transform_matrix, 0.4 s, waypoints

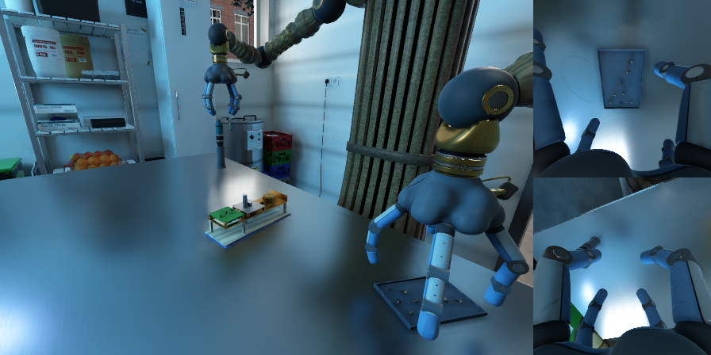R 456 -458 285, 1 0 -100, 89 46 0, 99, tips 0 -62 179, 57 0 179, 0 56 179, -57 0 179. L 514 408 62, 0 0 -100, -34 94 0, 149, tips 0 85 179, 146 0 158, 0 -84 179, -145 0 158. Base. Camera 945 519 345, -57 -76 -32, -80 60 1
right matrix: -0.460 0.888 0.005 0.456 0.888 0.460 -0.002 -0.458 -0.004 0.004 -1.000 0.285; gripper: 0.099; thumb: 0.000 -0.062 0.179; index: 0.057 0.000 0.179; middle: 0.000 0.056 0.179; ring: -0.057 0.000 0.179
left matrix: -0.941 -0.338 0.000 0.514 -0.338 0.941 -0.001 0.408 0.000 -0.001 -1.000 0.062; gripper: 0.149; thumb: 0.000 0.085 0.179; index: 0.146 0.000 0.158; middle: 0.000 -0.084 0.179; ring: -0.145 0.000 0.158
base: 0.000 0.000 0.000

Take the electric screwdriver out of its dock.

right matrix: -0.114 0.993 0.006 0.429 0.993 0.114 0.001 -0.539 0.001 0.006 -1.000 0.287; gripper: 0.051; thumb: 0.000 -0.041 0.174; index: 0.026 0.000 0.170; middle: 0.000 0.026 0.170; ring: -0.026 0.000 0.170
left matrix: -0.941 -0.338 0.000 0.514 -0.338 0.941 -0.001 0.408 0.001 -0.001 -1.000 0.062; thumb: 0.000 0.084 0.179; middle: 0.000 -0.085 0.179; ring: -0.146 0.000 0.158
base: 0.000 0.000 -0.001
